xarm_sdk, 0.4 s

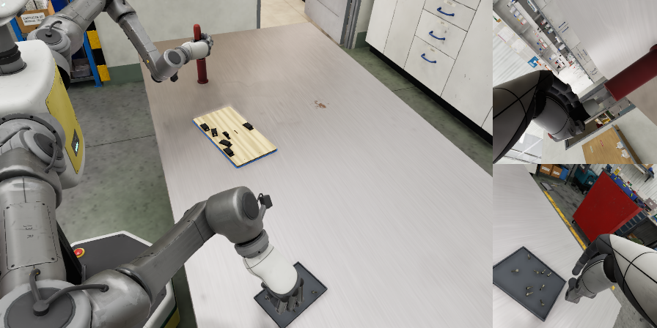R 503 -517 86, 0 1 -100, 50 -87 -1, 0, tips 18 39 122, 19 63 124, 7 47 80, -11 43 71. L 569 545 180, 17 98 0, -98 17 2, 22, tips 15 -30 134, 25 -69 135, 6 -69 135, -11 -68 131. Base. Camera 327 -848 794, 22 70 -67, 95 -30 0
right.set_servo_cartesian([503.2, -517.4, 86.2, -179.6, -0.1, 30.1])
right.set_gripper_position(0)
right.move_thumb(17.8, 38.8, 122.0)
right.move_index(18.7, 62.7, 123.9)
right.move_middle(7.2, 47.2, 79.9)
right.move_ring(-10.6, 43.5, 71.1)
left.set_servo_cartesian([569.0, 545.2, 180.3, 90.0, 88.8, 170.0])
left.set_gripper_position(180)
left.move_thumb(15.3, -30.5, 133.6)
left.move_index(25.0, -68.7, 135.0)
left.move_middle(6.4, -68.6, 134.7)
left.move_ring(-10.9, -67.6, 131.5)
base.move(0.0, 0.0, 0.0)

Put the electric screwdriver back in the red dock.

right.set_servo_cartesian([503.0, -517.3, 86.4, -179.5, -0.2, 30.1])
right.set_gripper_position(3)
right.move_thumb(17.1, 38.7, 122.0)
right.move_index(18.5, 62.0, 123.9)
right.move_middle(7.1, 47.4, 80.2)
right.move_ring(-10.5, 43.5, 71.2)
left.set_servo_cartesian([570.4, 545.0, 155.4, 88.1, 88.8, 168.1])
left.set_gripper_position(59)
left.move_thumb(9.3, -60.6, 122.5)
left.move_index(22.9, -51.9, 129.1)
left.move_middle(6.1, -60.7, 131.7)
left.move_ring(-10.9, -62.5, 129.4)
